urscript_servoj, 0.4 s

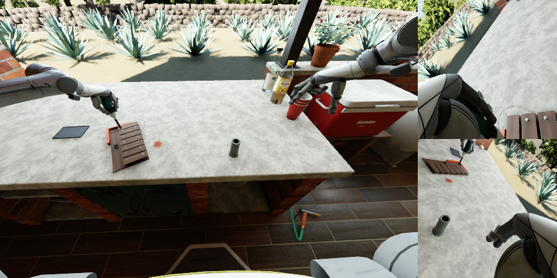R joints 122 101 -112 118 123 -51 -20, 539 -378 281, 0 0 -100, 64 77 0, 104, tips 9 -10 133, 26 112 135, 7 112 136, -11 43 71. L joints 74 82 -77 94 95 -41 -5, 721 444 163, 10 7 -99, -85 53 -5, 23, tips 15 -31 133, 25 -67 135, 6 -74 136, -12 -65 131. Torso joints 610. Base. Camera 136 -3 549, 69 -3 -72, -4 -100 0
servoj([2.1310, 1.7647, -1.9630, 2.0644, 2.1495, -0.8984, -0.3448]) # right
rq_move(0) # right
set_thumb([0.009, -0.010, 0.133]) # right
set_index([0.026, 0.112, 0.135]) # right
set_middle([0.007, 0.112, 0.136]) # right
set_ring([-0.011, 0.043, 0.071]) # right
servoj([1.2905, 1.4284, -1.3379, 1.6436, 1.6554, -0.7120, -0.0862]) # left
rq_move(199) # left
set_thumb([0.015, -0.031, 0.133]) # left
set_index([0.025, -0.067, 0.135]) # left
set_middle([0.006, -0.074, 0.136]) # left
set_ring([-0.012, -0.065, 0.131]) # left
set_torso([0.610])
set_base([0.000, 0.000, 0.0000])

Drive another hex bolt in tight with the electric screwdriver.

servoj([2.1312, 1.7657, -1.9632, 2.0657, 2.1476, -0.8978, -0.3440]) # right
rq_move(1) # right
set_thumb([0.009, -0.010, 0.134]) # right
set_ring([-0.011, 0.043, 0.070]) # right
servoj([1.2840, 1.4376, -1.3412, 1.6671, 1.6259, -0.6899, -0.0620]) # left
rq_move(235) # left
set_thumb([0.019, -0.058, 0.124]) # left
set_index([0.023, -0.056, 0.132]) # left
set_middle([0.006, -0.060, 0.131]) # left
set_ring([-0.011, -0.061, 0.130]) # left
set_base([0.000, 0.000, -0.0001])
